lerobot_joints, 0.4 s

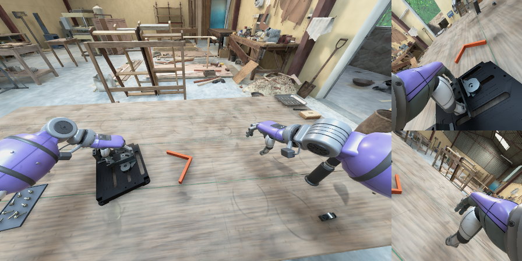R joints 54 74 -33 122 46 -45 36, 520 -274 144, 26 5 -97, 93 25 26, 70, tips 15 4 125, 24 89 125, 6 89 126, -10 40 66. L joints 72 51 -39 78 91 -70 -57, 556 277 63, 3 -1 -100, -42 91 -3, 40, tips 15 -9 125, 15 -85 125, 7 -45 63, -10 -43 56. Torso joints 387. Base. Head -5 41. Camera 184 -7 515, 75 -7 -65, -9 -100 0
{"right_j1.pos": 54.2, "right_j2.pos": 74.2, "right_j3.pos": -33.3, "right_j4.pos": 121.9, "right_j5.pos": 46.2, "right_j6.pos": -45.1, "right_j7.pos": 35.6, "right_grip.pos": 73, "right_thumb_x.pos": 15.1, "right_thumb_y.pos": 4.3, "right_thumb_z.pos": 124.5, "right_index_x.pos": 24.0, "right_index_y.pos": 89.1, "right_index_z.pos": 125.3, "right_middle_x.pos": 6.3, "right_middle_y.pos": 88.8, "right_middle_z.pos": 125.6, "right_ring_x.pos": -9.9, "right_ring_y.pos": 40.5, "right_ring_z.pos": 66.1, "left_j1.pos": 72.3, "left_j2.pos": 50.9, "left_j3.pos": -39.0, "left_j4.pos": 78.5, "left_j5.pos": 91.4, "left_j6.pos": -70.1, "left_j7.pos": -56.8, "left_grip.pos": 42, "left_thumb_x.pos": 15.0, "left_thumb_y.pos": -9.3, "left_thumb_z.pos": 124.6, "left_index_x.pos": 15.2, "left_index_y.pos": -84.7, "left_index_z.pos": 125.5, "left_middle_x.pos": 6.6, "left_middle_y.pos": -44.7, "left_middle_z.pos": 63.0, "left_ring_x.pos": -10.2, "left_ring_y.pos": -43.1, "left_ring_z.pos": 55.8, "t1.pos": 387.3, "forward.pos": 0.0, "left.pos": 0.0, "turn_left.pos": 0.0, "pan.pos": -4.9, "tilt.pos": 40.8}

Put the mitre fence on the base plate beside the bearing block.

{"right_j1.pos": 54.1, "right_j2.pos": 74.2, "right_j3.pos": -33.3, "right_j4.pos": 121.9, "right_j5.pos": 46.2, "right_j6.pos": -45.0, "right_j7.pos": 35.6, "right_grip.pos": 73, "right_thumb_x.pos": 15.1, "right_thumb_y.pos": 4.1, "right_thumb_z.pos": 124.5, "right_index_x.pos": 23.2, "right_index_y.pos": 89.5, "right_index_z.pos": 125.3, "right_middle_x.pos": 6.3, "right_middle_y.pos": 89.0, "right_middle_z.pos": 125.6, "right_ring_x.pos": -9.9, "right_ring_y.pos": 40.7, "right_ring_z.pos": 65.5, "left_j1.pos": 71.2, "left_j2.pos": 50.5, "left_j3.pos": -39.0, "left_j4.pos": 78.1, "left_j5.pos": 91.4, "left_j6.pos": -69.2, "left_j7.pos": -57.5, "left_grip.pos": 26, "left_thumb_x.pos": 16.4, "left_thumb_y.pos": -34.3, "left_thumb_z.pos": 121.5, "left_index_x.pos": 17.0, "left_index_y.pos": -61.0, "left_index_z.pos": 122.3, "left_middle_x.pos": 6.6, "left_middle_y.pos": -43.9, "left_middle_z.pos": 63.6, "left_ring_x.pos": -10.2, "left_ring_y.pos": -43.2, "left_ring_z.pos": 55.8, "t1.pos": 387.3, "forward.pos": 0.0, "left.pos": 0.0, "turn_left.pos": 0.0, "pan.pos": -4.9, "tilt.pos": 40.8}
